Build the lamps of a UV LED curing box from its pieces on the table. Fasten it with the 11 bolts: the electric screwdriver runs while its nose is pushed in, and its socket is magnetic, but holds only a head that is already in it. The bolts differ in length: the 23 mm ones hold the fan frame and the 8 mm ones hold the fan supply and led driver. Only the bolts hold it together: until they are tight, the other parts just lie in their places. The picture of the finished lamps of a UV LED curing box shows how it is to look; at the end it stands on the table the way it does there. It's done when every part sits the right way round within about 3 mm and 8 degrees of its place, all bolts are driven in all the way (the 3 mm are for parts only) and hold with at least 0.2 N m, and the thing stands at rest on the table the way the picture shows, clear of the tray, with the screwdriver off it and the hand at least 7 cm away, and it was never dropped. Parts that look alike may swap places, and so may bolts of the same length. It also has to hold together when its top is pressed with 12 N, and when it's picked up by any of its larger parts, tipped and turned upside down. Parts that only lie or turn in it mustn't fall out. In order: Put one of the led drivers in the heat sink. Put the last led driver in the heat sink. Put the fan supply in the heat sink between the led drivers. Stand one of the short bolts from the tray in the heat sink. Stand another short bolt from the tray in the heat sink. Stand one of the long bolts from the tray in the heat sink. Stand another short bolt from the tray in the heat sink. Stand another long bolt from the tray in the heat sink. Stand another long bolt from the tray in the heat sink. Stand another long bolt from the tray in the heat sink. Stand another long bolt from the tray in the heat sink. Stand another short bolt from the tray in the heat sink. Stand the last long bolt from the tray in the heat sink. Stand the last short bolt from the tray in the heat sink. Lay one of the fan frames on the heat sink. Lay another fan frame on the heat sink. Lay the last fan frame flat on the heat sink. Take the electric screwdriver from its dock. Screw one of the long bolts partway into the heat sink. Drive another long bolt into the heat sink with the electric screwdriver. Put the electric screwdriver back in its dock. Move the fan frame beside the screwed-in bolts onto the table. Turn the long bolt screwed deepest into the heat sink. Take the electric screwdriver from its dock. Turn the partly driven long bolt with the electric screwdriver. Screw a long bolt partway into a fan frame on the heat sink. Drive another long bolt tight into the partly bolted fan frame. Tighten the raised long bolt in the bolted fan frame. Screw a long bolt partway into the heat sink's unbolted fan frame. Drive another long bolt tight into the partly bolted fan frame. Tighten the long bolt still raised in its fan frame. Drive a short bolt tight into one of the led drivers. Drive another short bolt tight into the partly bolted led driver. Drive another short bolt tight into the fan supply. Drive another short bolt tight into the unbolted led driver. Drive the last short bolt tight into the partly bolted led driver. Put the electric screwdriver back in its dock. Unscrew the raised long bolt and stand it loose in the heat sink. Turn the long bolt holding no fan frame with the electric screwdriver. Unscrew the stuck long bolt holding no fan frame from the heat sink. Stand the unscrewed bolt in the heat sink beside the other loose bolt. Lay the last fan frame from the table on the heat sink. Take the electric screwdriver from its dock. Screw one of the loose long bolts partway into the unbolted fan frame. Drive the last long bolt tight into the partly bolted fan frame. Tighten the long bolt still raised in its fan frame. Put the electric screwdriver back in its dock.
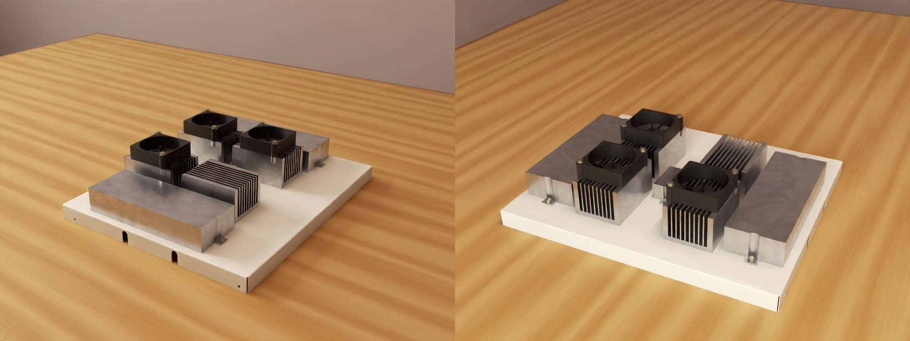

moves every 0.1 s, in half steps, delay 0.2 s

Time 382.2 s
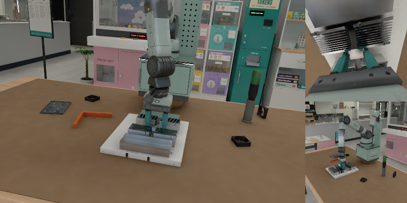C519 R508593454500600500402500521049e495457482

R411468546504532499500
R406482550503536498500
R401486553502538499500
R403494549503538498500
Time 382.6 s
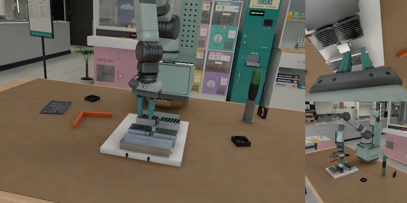C519 R493585462500600502408499539016e482450492

R402498548504538499500
R398500546503540498500
R398502546503538498500
R397506544503538498500
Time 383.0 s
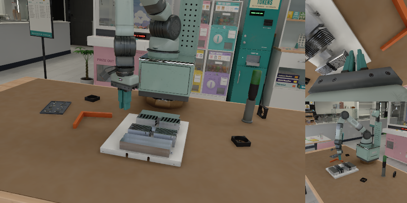C519 R473583472503600504422500562012e469450503

R399508540502536499500e446514544
R401508539502534499500
R399508540502534499500
R400512544502534499500
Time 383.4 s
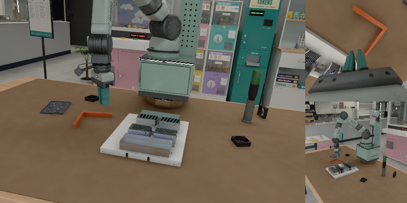C519 R452585481506600504441500581012e456452513

R400514544501532497500
R404516544501530497500
R402516545502528499500
R402518545502528499500
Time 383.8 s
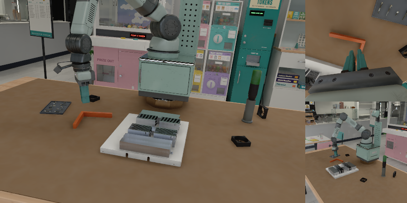C519 R431587489509600503462500592012e445458524

R403520547501526497500
R408520546501524497500
R407522549502524499500
R418522544500520500500e472542526
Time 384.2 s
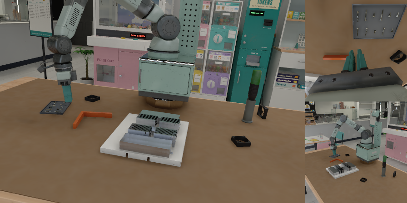C519 R411591499511599502480500598012e436467533

R433524541500518500500
R459526525
R480528514500506500500
R492520503
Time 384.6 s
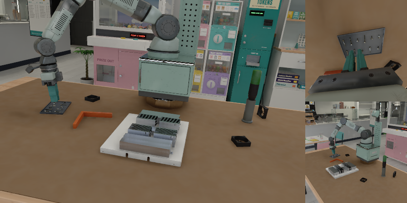C519 R395595508513599501494500600012e430476538

R497510499
R500506500
R500506500
R500506500
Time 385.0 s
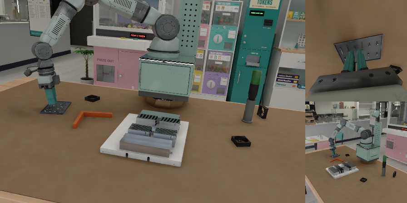C519 R394599508513599501496500600012e429478538

R499506498
hold
hold
hold
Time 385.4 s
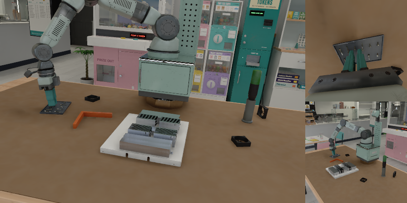C519 R394600508512599501496500600012e429479538

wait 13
R500502500
R502506499
R503510501
R503512501500498500500
R503512501
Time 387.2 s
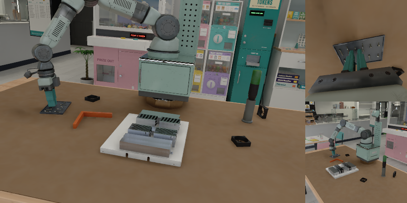C519 R394601508512599501496500600012e429480537

R502512499
R500510500
R500506500
R500502500500500500495
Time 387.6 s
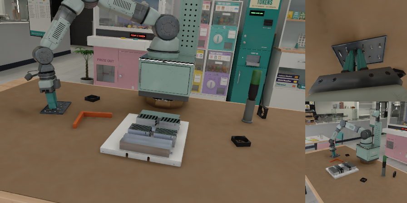C519 R394604508513599501495500600012e428481537

hold
hold
hold
R500502500500500500497
hold
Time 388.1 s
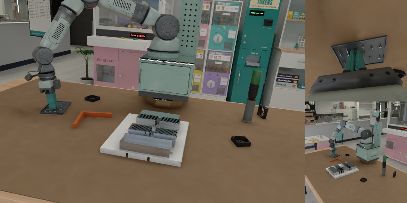C519 R394604508512599501495500600007e428482537

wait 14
R500498500
R501482502
R505464497
R523452477501502497500
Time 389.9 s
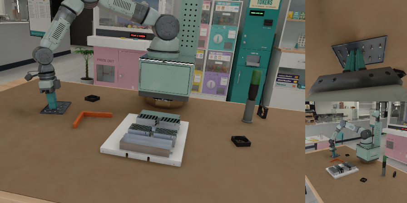C519 R394602508513599501495500600006e429480537

R546452454500504493500
R567458435501506487500
R576464434501506484500
R586468431501506484500
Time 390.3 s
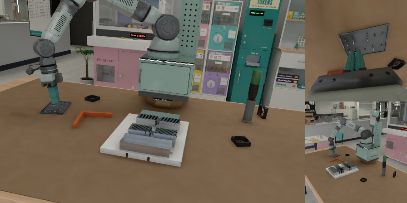C519 R403593500517599501498500600006e433473534

R592472437500506486500
R595476440499508484500
R596480442499508484500
R600482444500508483500
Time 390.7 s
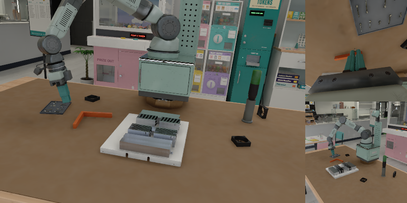C519 R421587487527596500502500600006e437467528

R603482449500506483500
R606482457498506482500
R611482463498508482500
R611482470498508482500e517484486
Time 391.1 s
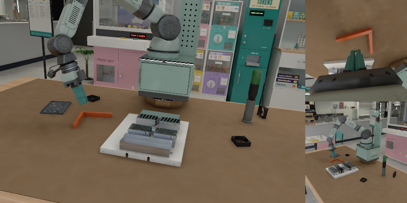C519 R442584477538592498507500600006e441464523

R614482475498508482500
R614484483499508481500
R616488489498508479500
R613490495496508481500
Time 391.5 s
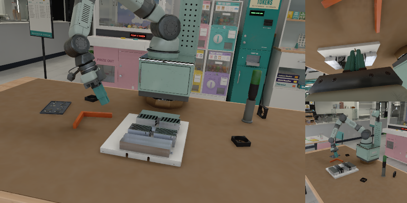C519 R465580472549587494513499599006e444462520

R609494503496508481500
R598500508496508483500
R584508510497508485500
R554520509498504489500
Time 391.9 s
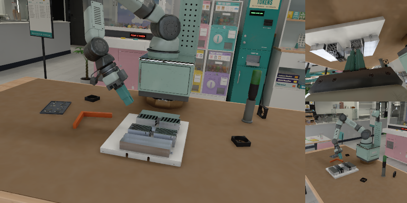C519 R488579472559580489518500598006e442463521

R529526504498502494500
R511522502
R504514499
R500508500
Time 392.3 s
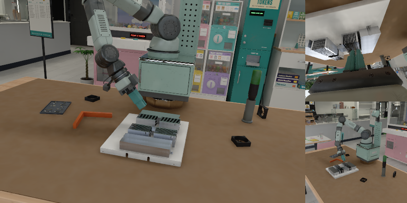C519 R496583473563577487520500598006e439469520

R500506500
R500506500
R502506499
hold
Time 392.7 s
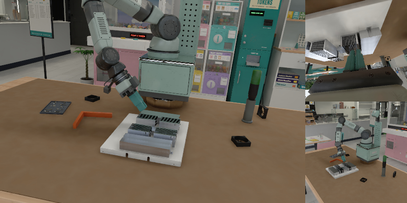C519 R496585473563577487520500598006e439471519

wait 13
R500502500
R500504500500502500500
R500506500
R500508500
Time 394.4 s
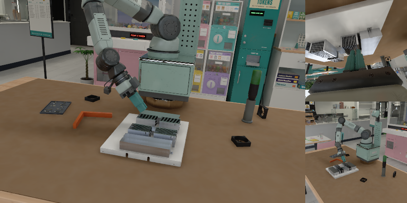C519 R496585473563577487521500598006e439472519

R500508500
R500508500
R500508500
R500510500
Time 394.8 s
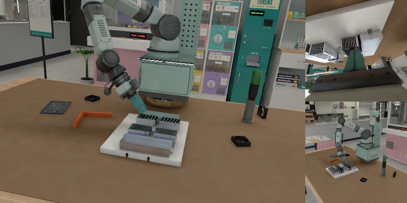C519 R496587473563577487521500598006e438473519

R500508500
R500500500
hold
hold
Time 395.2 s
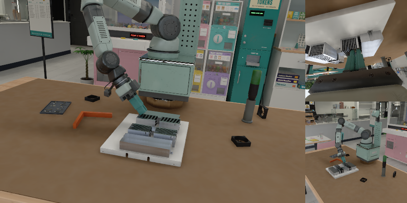C519 R496588473563577486521500598006e438474519

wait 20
R500500500500500500505
hold
hold
hold
hold
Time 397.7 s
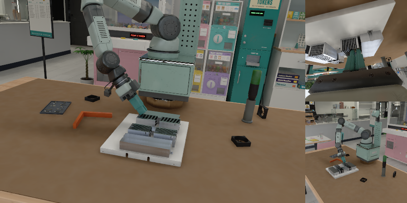C519 R496588473563577487521500598011e438474518

R497488499500502500500
R493472497501506502500
R470470491505524514500
R442478486511546527500
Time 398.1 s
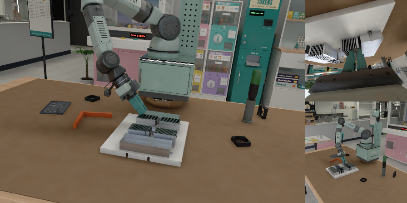C519 R496586473563577486522500597011e438471520

R420490489514562531500
R416496494517566532500
R412502502521568527500
R410504503523570523500
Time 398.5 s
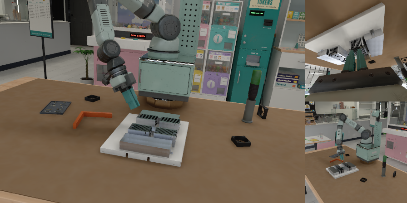C519 R483583471541588475554499584011e447457520

R406506508522572519500
R407506513523572516500
R409506519521572510500
R405506524522574507500
